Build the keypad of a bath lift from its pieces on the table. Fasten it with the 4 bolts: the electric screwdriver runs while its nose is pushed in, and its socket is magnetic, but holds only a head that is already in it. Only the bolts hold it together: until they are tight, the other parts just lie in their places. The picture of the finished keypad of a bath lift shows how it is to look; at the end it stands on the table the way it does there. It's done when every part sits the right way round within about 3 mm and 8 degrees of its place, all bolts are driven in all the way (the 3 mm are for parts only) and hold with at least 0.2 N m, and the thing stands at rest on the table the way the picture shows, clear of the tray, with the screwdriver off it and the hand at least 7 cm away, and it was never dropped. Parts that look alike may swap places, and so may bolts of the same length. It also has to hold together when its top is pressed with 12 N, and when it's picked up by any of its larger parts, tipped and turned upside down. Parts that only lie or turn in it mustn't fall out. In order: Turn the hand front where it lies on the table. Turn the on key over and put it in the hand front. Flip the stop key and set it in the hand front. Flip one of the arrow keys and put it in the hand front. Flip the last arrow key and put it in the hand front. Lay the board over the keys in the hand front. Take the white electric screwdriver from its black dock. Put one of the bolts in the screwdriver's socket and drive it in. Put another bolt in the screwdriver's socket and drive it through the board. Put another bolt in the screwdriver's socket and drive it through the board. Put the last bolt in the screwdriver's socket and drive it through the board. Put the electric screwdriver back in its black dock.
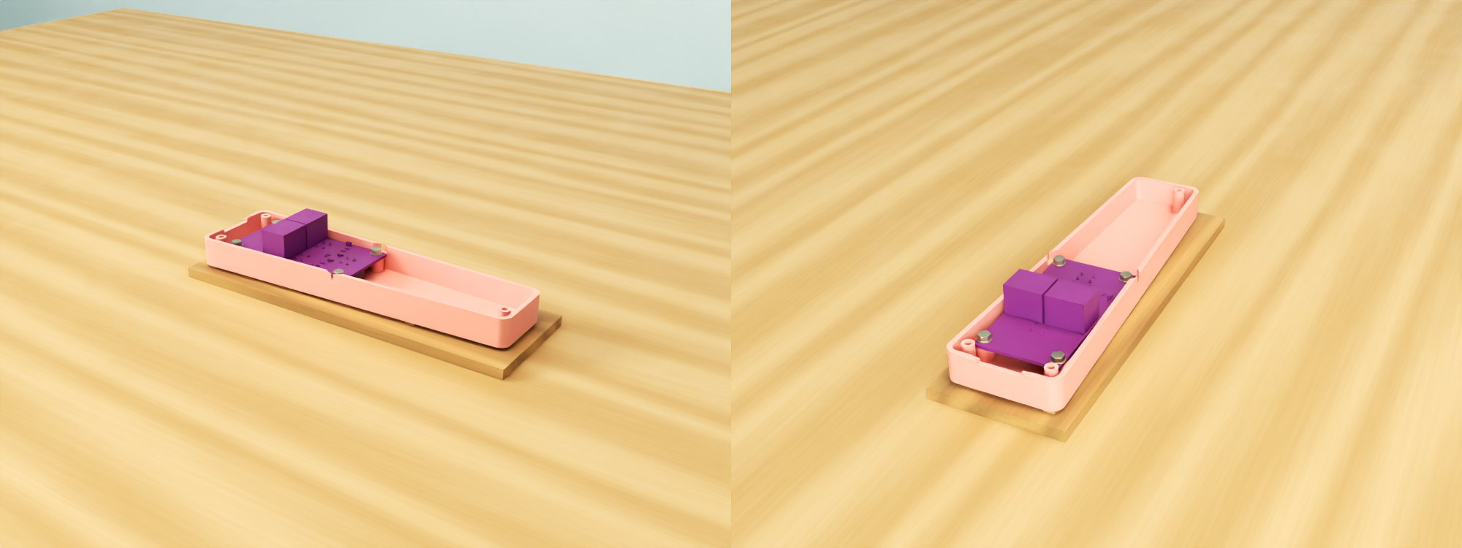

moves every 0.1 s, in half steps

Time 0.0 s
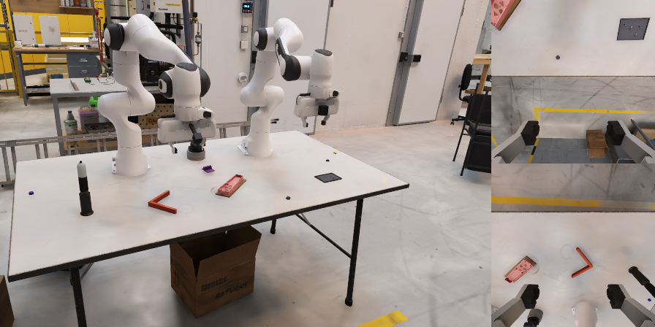C522 R457618558500600500412500453080e389531650 L578606620500600500588500547080e541531731

hold
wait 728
R492502502500500500460 L495504501500502500486
R475504506500500500460 L480516507500506500500
R449508512500500500460 L463530511500510500500
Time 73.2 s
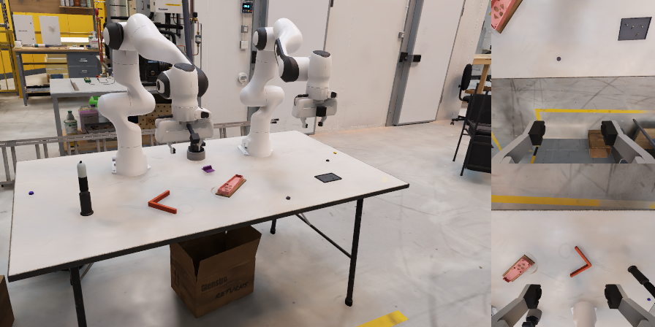C522 R454619558500600500412500453068e388530651 L575608620500600500590500544066e540530732

R424512518500500500460 L446544517500516500500
R405516523500500500467 L433550519500520500500
R398516528 L423554520500524500500
R395516529 L421560521500524500500
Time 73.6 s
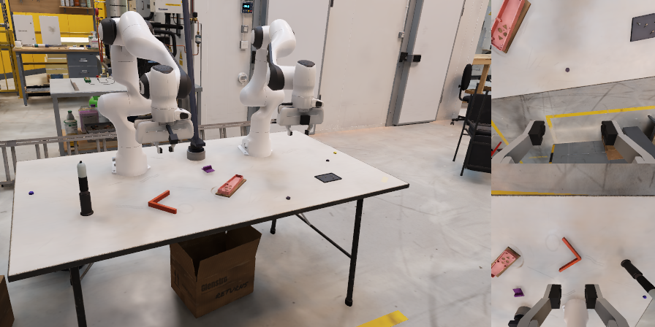C522 R437622563500600499412500453028e381527659 L563618624500600500595500533066e537529735

R396518527 L421562521500524500500
R396520527 L421564521500524500500
R396520527 L421564521500524500500
R396520527 L421562523500522500500
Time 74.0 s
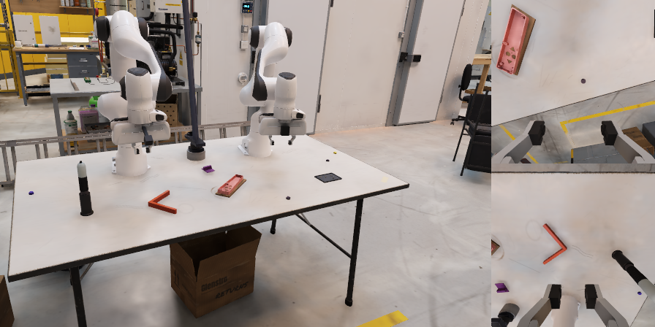C522 R412626569501600499412500453028e373525669 L545633628500600500599499514066e534529735

R393520528 L422560522500524500500
R391518527 L421560521499524502500
R395516529 L422560519499524502500
R397516530 L423562520500524500500
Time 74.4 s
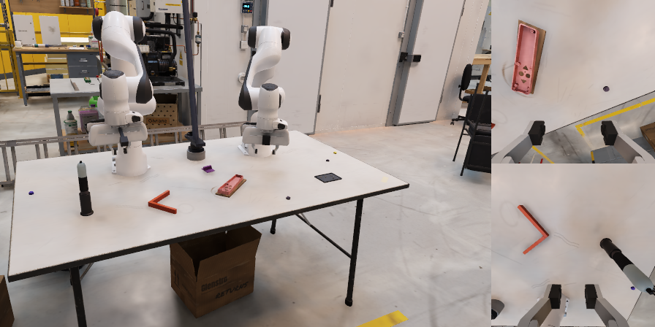C522 R390630575501600499412500453028e367525678 L528645633500600500600500496066e532530732

R398514528 L423564520500524500500
R399514526 L425564521500524500500
R398518528 L423562520499522502500
R398522528 L424560518499522502500
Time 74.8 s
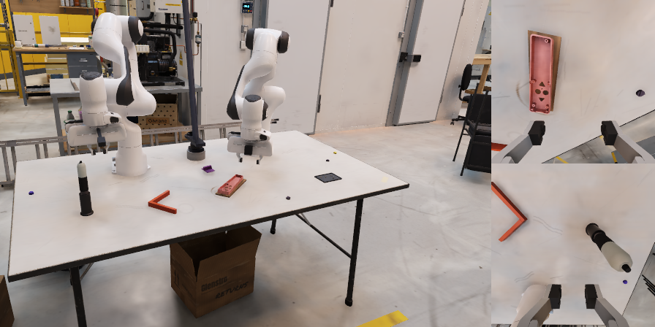C522 R369634581501600500412501453028e363526685 L512658637500600500598500479066e530532726

R398522528 L429558518499522502500
R399522526 L437552516500520500500
R397520525 L444544513500516500500
R396518527 L453532509497512501500
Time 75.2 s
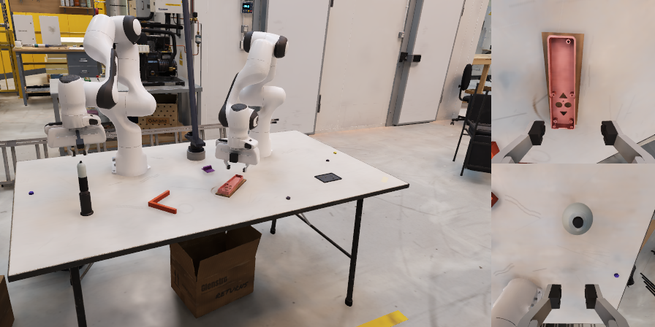C522 R347638586501600499412501452028e362527687 L499669640500600500594500466066e528536718

R394518526 L467522509499508502500
R394518526 L480514507500506500500
R396516527
R398514528 L497502501
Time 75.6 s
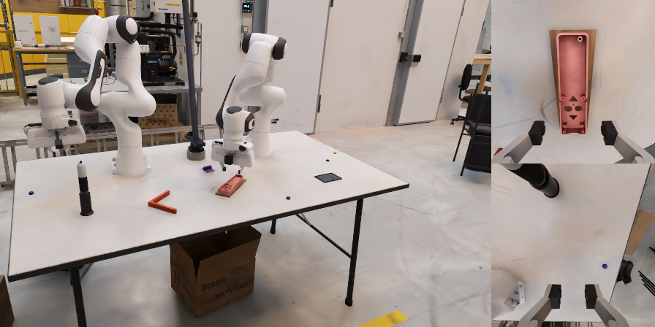C522 R326642592501600499412501452028e360526686 L495671641501600500593499463066e526538715

R396516527
R396522527
R398532528
R403546527
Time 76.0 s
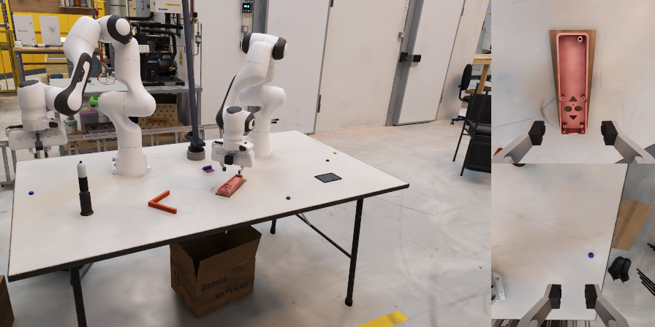C522 R305647598501600499412501453028e358526678 L495671641500600500593499463066e527538715

R411562522
R422576519
R435580513
R448580509
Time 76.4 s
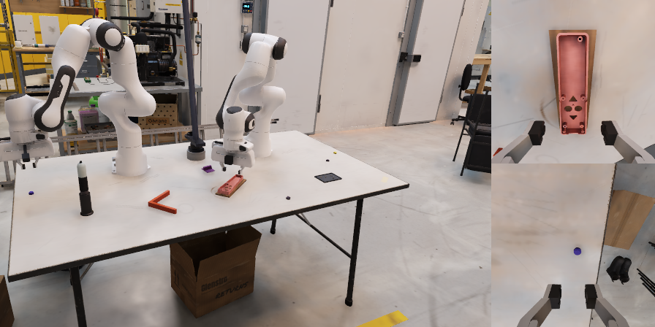C522 R289662601501600499412501453028e357529653 L495671641500600500593499463066e527538715

R465572508
R478560506
R486542501
R493528500
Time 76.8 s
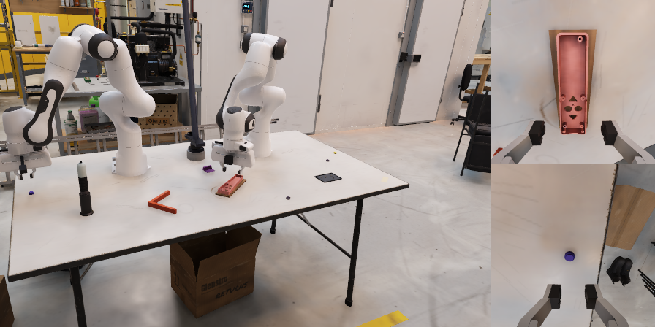C522 R285673602501600500412500453028e354537637 L495671641500600500593499463066e527538715

hold
hold
hold
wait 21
L500504500
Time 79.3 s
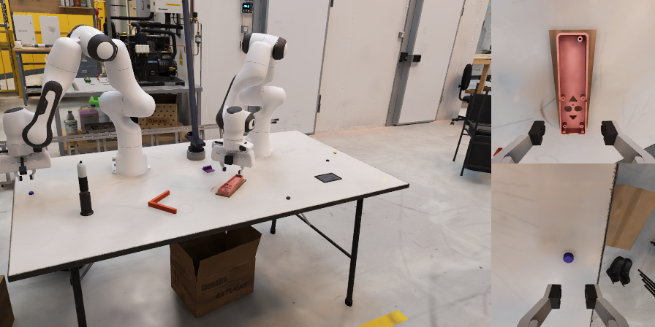C522 R285674602500600499412500453028e354537635 L495671641500600500593500463066e527538715

L500518500
L499536502
L499550502
L499552502
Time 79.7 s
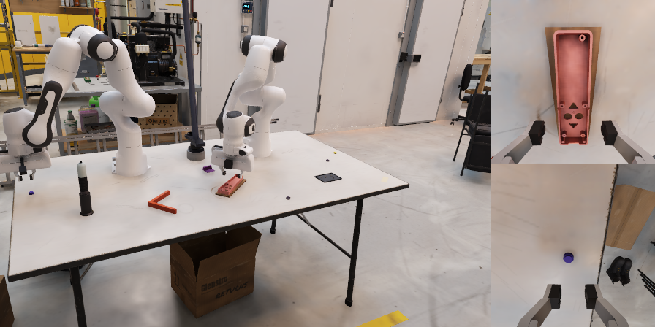C522 R285674602500600499412500453028e354537635 L495676641500600500593500463066e526541711

L502546501499498502500
L500536500
L501524498
L497516501
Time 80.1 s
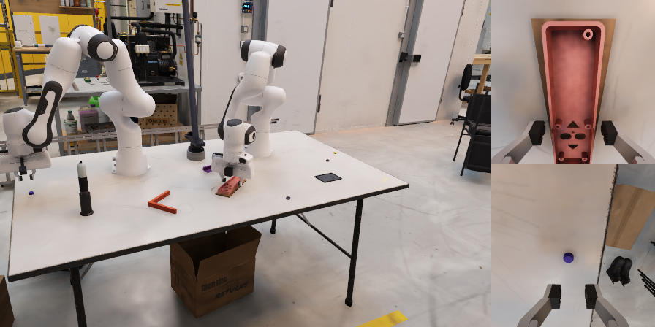C522 R285674602500600499412500453028e354537635 L495686641500600500593500464066e525546705

hold
hold
hold
L502500501500500500460
L502500501500500500460
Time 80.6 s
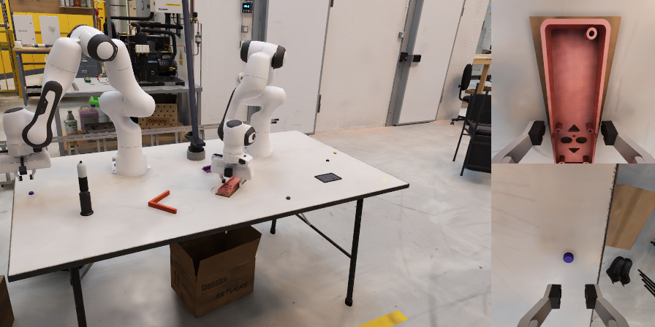C522 R285674602500600499412500453028e354537635 L495687641500600500593500464066e525546705

L501500498500500500460
L501500498500500500460
L500500500500500500490
L500500500500500500490
L500500500500500500490
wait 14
L500498500
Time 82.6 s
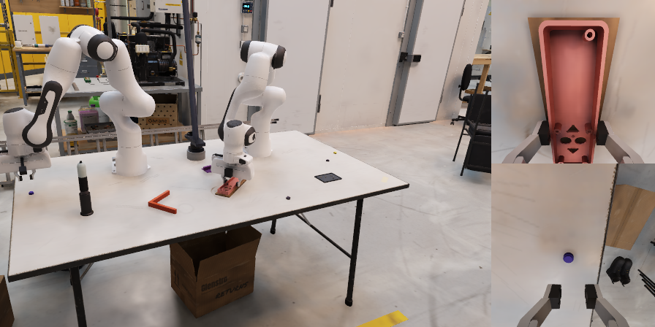C522 R285674602500600499412500453028e354537635 L495687641500600500593500464048e525546704

L499492502500498500500
L499488502500490500500
L500492500500478500500
L500496500501468498500
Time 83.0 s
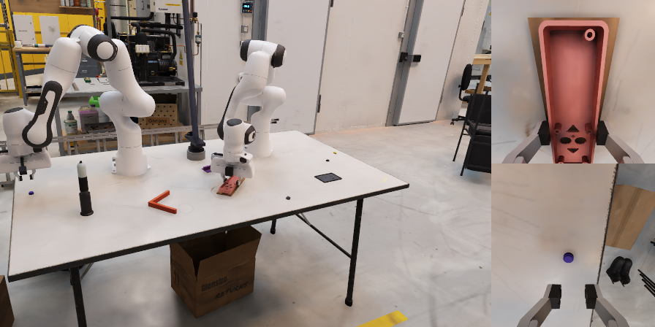C522 R285674602500600499412500453028e354537635 L495685642500600500597500474048e525545706

L502498501501464498500
L500498500500464500500
L503500499500462500500
L500500500500462500500
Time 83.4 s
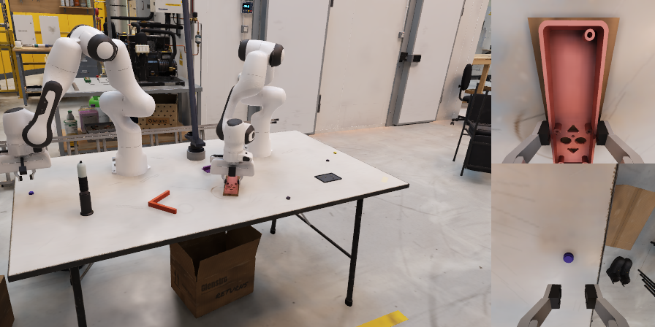C522 R285674602500600499412500453028e354537635 L496685641500600500600500502048e523545706

L498500499498462499500
L500500500498462499500
L500500500500464500500
L500498500500464500500
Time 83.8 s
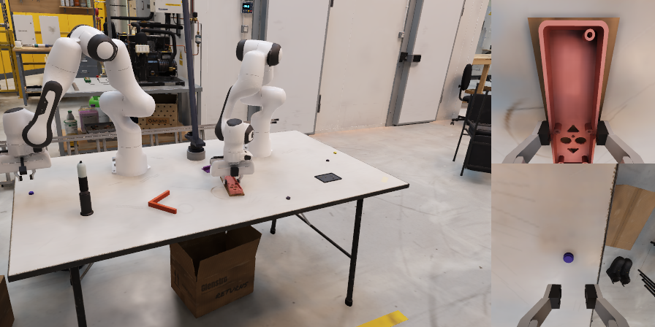C522 R285674602500600499412500453028e354537635 L496685641500600500596500529048e520545707

L500498500500466500500
L500500500500472500500
L500504500500482500500
L500506500500490500500
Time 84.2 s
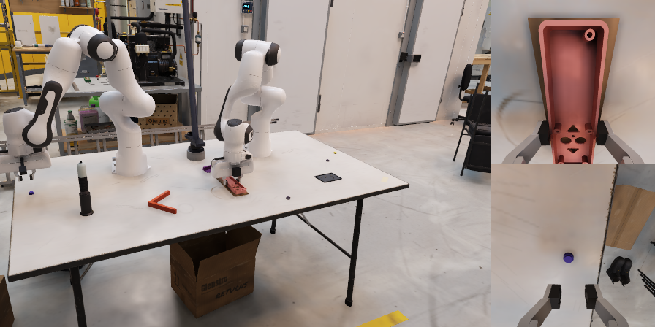C522 R285674602500600499412500453028e354537635 L496686641500600500589500546048e519545707

L499506502
L500506500
L500504500500500500500
L500502500
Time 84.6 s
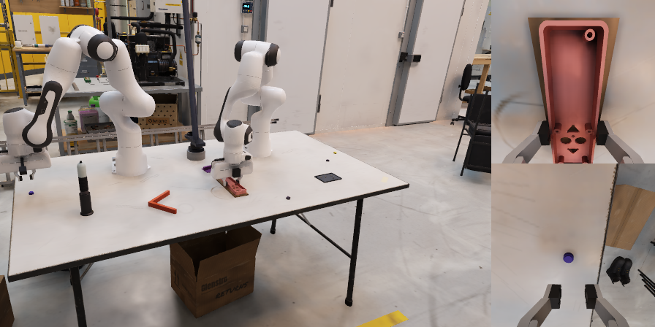C522 R285674602500600499412500453028e354537635 L496687641500600500588500547048e518546706

L500502500
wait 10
L500502500500500500514
hold
hold
hold
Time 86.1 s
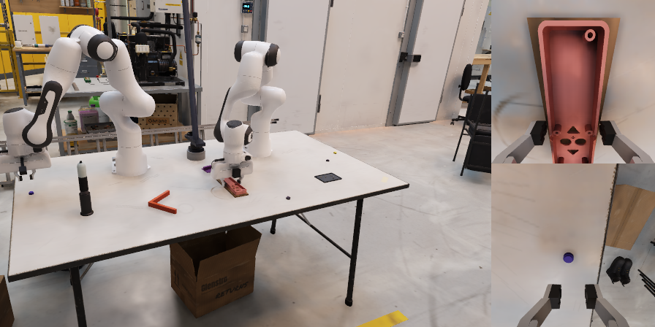C522 R285674602500600499412500453028e354537635 L495687641500600500588500547062e518546706

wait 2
L500494500
L500476500
L500460500
L498450499
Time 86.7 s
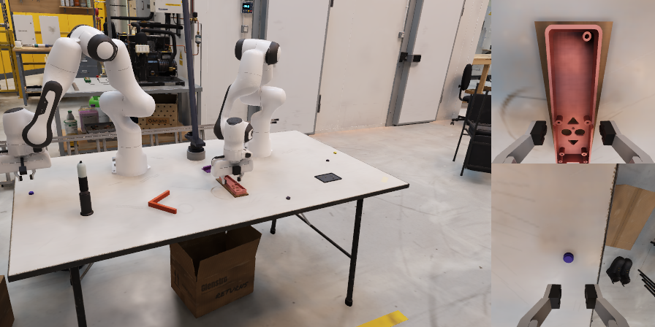C522 R285674602500600499412500453028e354537635 L496682641500600499588500547062e519543709

L498454499
L498462496
L500476500
L500490500
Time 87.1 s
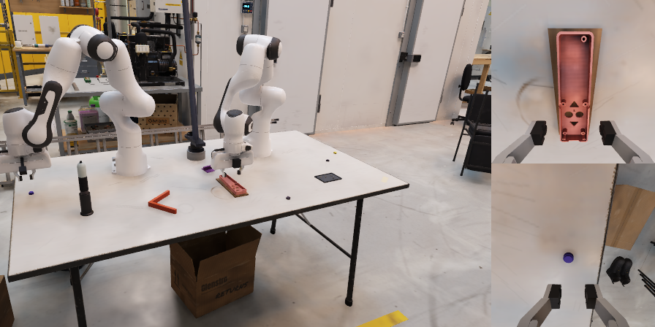C522 R285674602501600499412500453028e354537635 L495675641500600500588500547062e520539715

hold
hold
L500500500
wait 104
R500502500
R502514501
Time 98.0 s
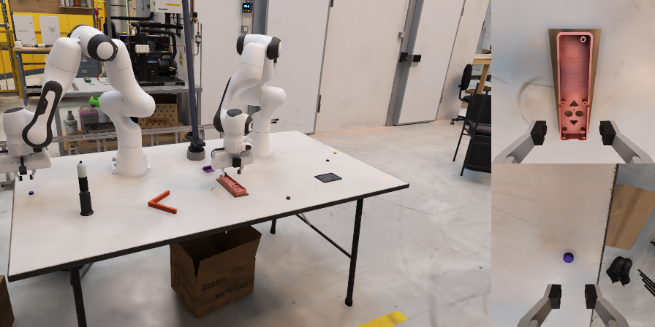C522 R285674602500600499412500453028e354537635 L495674641500600500588500547062e520539715

R506532501
R510548503
R510556503
R507550504
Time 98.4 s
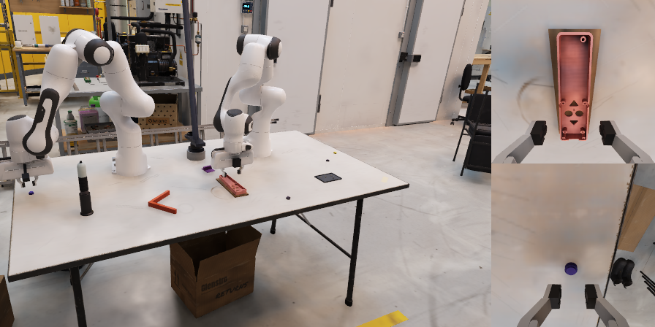C522 R286683603500600500412500453028e350542629 L495674641500600500588500547062e520539715

R503538502
R500524500
R501518498
R500510500
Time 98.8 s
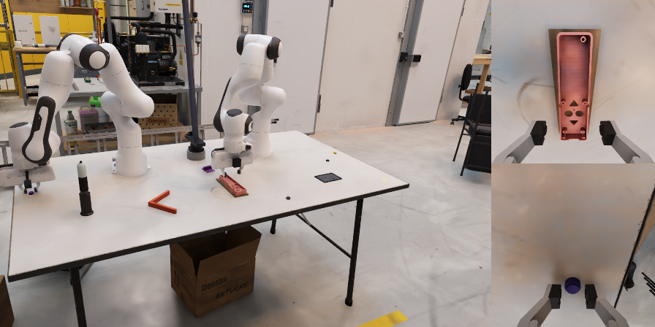C522 R287689603500600499412500453028e347546626 L495674641500600500588500547062e520539715

hold
hold
hold
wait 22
R500500500500500500473
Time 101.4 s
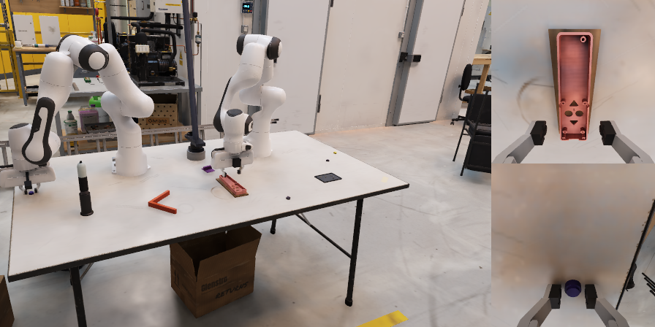C522 R287690603500600499412500453028e347546626 L495674641500600500588500547062e520539715

hold
hold
hold
hold
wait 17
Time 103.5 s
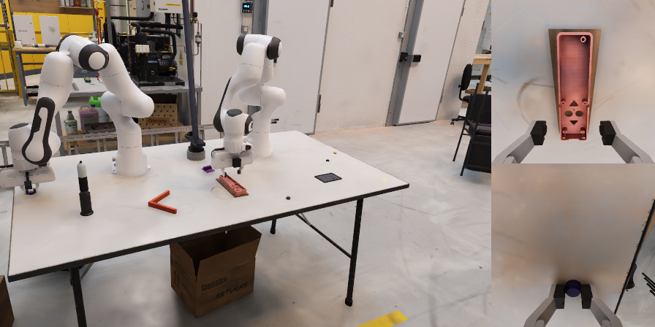C522 R287690603500600499412500453019e347546626 L495674641500600500588500547062e520539715

R500496500 L501496498499498502466
R503476499 L506482494497492510500
R510452499501502498500 L513466489492486521500
R526428499502508497500 L520458486491478534500
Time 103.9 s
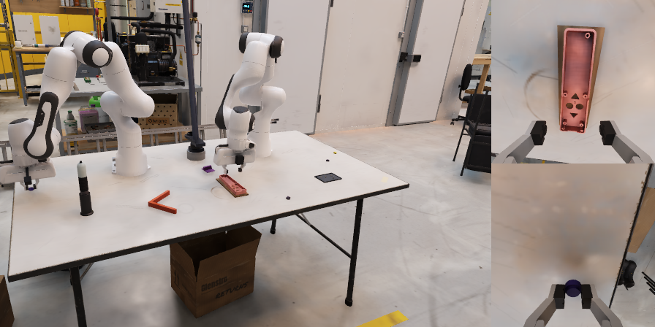C522 R288683603501600500411501454019e350543629 L497670640490599495584511553060e523537717

R545420503506512494500 L524458484491472543500
R563428503509518493500 L525460482491470546500
R579442504512522491500 L522462483492470549500
R591460507518528490500 L520464482494470550500
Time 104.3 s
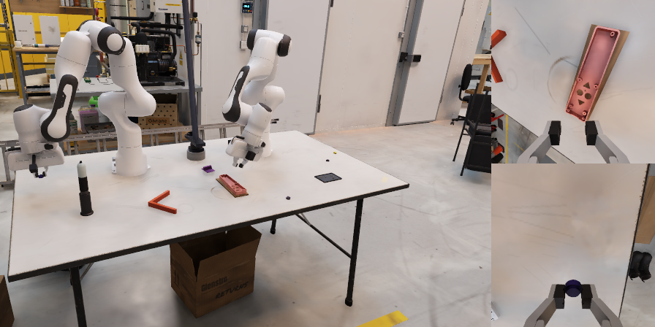C522 R302669604507600505406508468019e359532645 L502661636460590483562540567028e532534721

R601472510522532490500 L520462482495470553500
R609482513525534489500 L520460482495472555500
R611482509523534488500 L520458482496474558500
R613484509523534488500 L521456480499478560500
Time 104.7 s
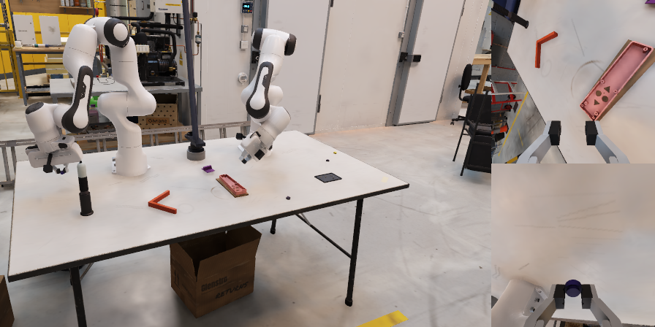C522 R324665606516597519402518495019e359527661 L506653632433567469527561575028e539533725

R613484509523534488500 L523454481501480561500
R611484509524534486500 L526456483503482562500
R611482509524534486500 L525458485506484561500
R612480508525534489500 L524462484506488561500
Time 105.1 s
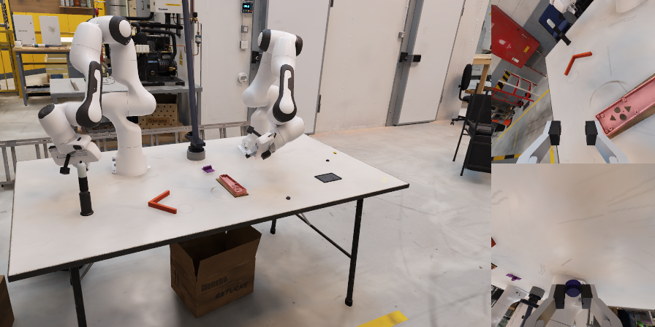C522 R348662608530591529406523523019e358526668 L511644629416535460490563577028e546534725

R612480508525534489500 L521462484505490559500
R609482508525534489500 L521466487505490551500
R608482506525532489500 L518472490502492543500
R610482502527532490500 L511480493502496532500
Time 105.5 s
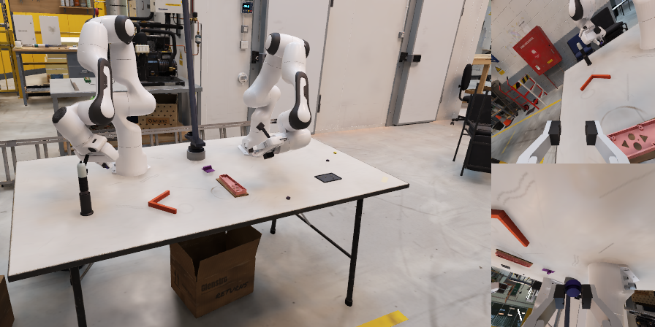C522 R370658610542583537416522549019e359526670 L515638626412507454464554576028e555538722

R612482503528530491500 L506488494503498523500
R613482506527530493500 L502492497501500514500
R611484505529528494500
R608486506529528494500
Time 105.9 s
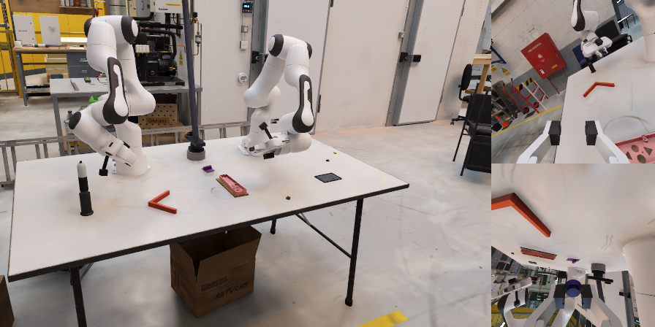C522 R394654611553573543429511569019e362526668 L516636625412500453459550577028e558540721

R605486506532528493500
R605484506531526495500
R609484508533524496500
R612482508534524497500
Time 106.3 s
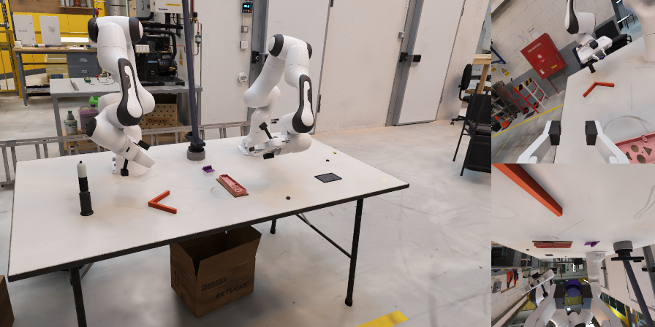C522 R413651613562563548441497581019e368526663 L516636625412500453460550577028e558540721

R613482506535522495500
R613480506535522495500
R613478509537520496500
R613476509539520497500
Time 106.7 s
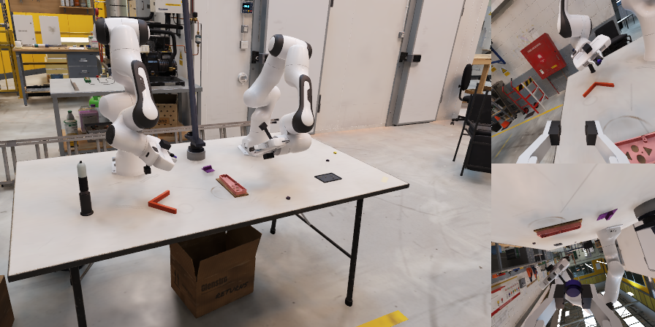C522 R439646615570547553455472585019e377527657 L516636625412500453460550577028e558540721

R612478508539518497500
R610480507539518497500
R610484507540516496500
R611486505541516497500
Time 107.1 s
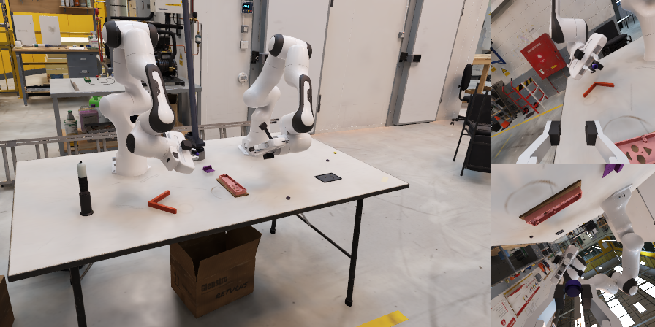C522 R462642617576531556464449578019e387530652 L516636625412500453460550577028e558540721

R611488505540516498500
R608486506540518498500
R607486507540518498500
R604484505539518497500e553524489
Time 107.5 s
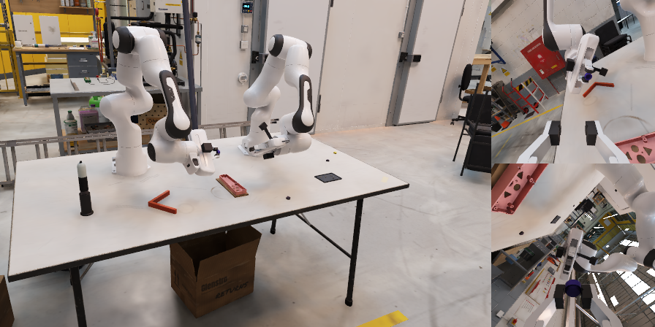C522 R484639618582515555472427563019e398534648 L516636625412500453460550577028e558540721

R600484503537516496500
R587488502532514498500
R572494500526512499500
R553498501520510498500
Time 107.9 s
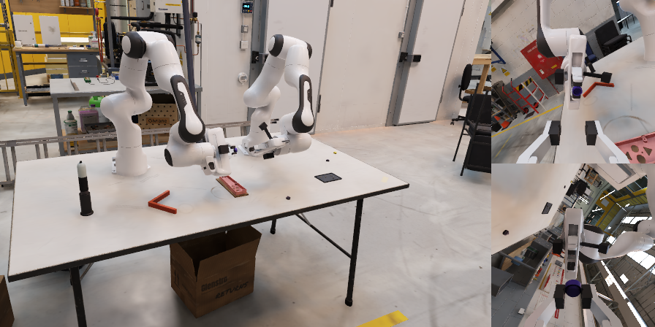C522 R501636619587503550476415548019e406538646 L516636625412500453460550577028e558540721

R537498501514508499500
R519500499
R507500500503502499500
hold
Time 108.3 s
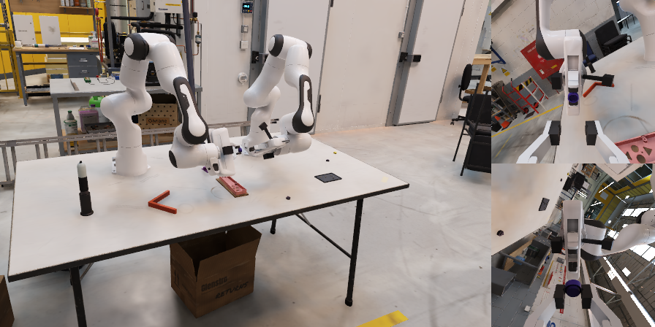C522 R504636619588500548476413544019e408540646 L516636625412500453460550577028e558540721

hold
hold
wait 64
L493500496
L478500490
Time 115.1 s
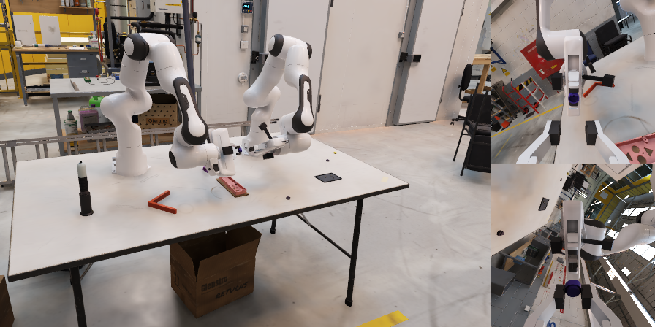C522 R504636619588500548476413544019e408540646 L515636625412500453460550577028e558540721

L463500483
L455498478
L460498477
L468500483
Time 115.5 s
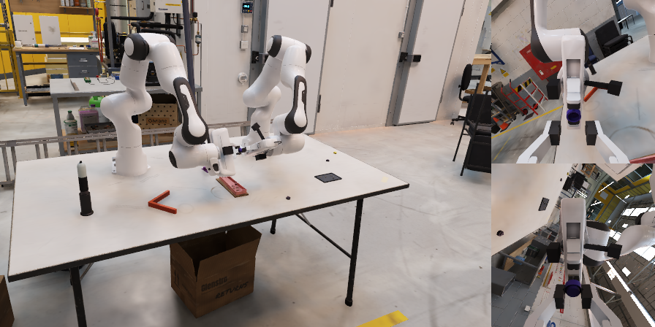C522 R504636619588500548476413544019e408540646 L507636620411500454460550577028e557542718

L481502489
L485500494
L491498495
L497500498
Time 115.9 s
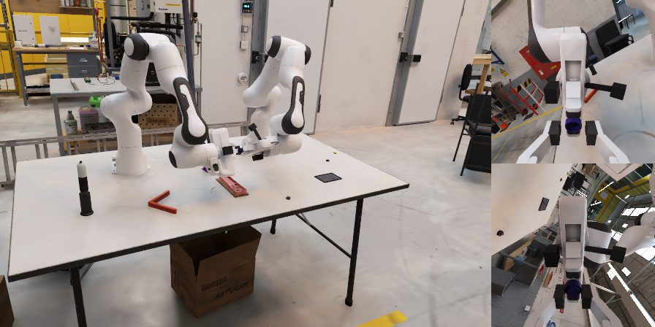C522 R504636619588500548476413544019e408540646 L504636619411500454460550577028e556542716

hold
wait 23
L500500500500500500472
hold
hold
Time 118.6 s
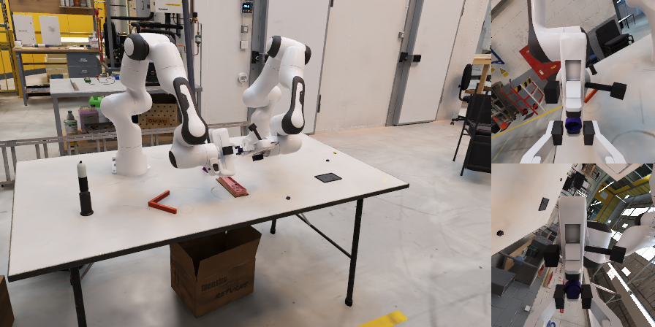C522 R504636619588500548476413544019e408540646 L504636619411500453460550577019e556542716

R500500500
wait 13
R500500500500500500514
R500500500500500500512
hold
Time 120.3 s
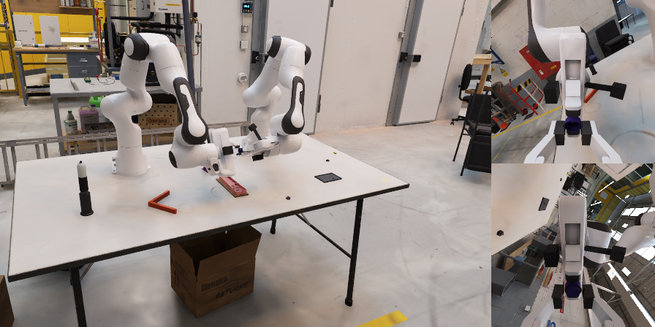C522 R504636619588500548476413544029e408540646 L504636619412500453460550577018e556542716

hold
hold
hold
R495500497 L505500503
R479500488 L519498511
